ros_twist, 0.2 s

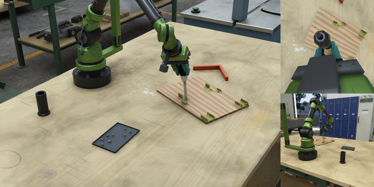R 417 74 888, 3 52 -85, 96 23 18, 28. Camera 1064 -1059 1503, -53 70 -48, 80 59 -2

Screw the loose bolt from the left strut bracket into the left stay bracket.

twist: {linear: {x: 0.000, y: 0.000, z: 0.000}, angular: {x: 0.00, y: 0.00, z: 0.00}}
gripper: {position: 0.000}
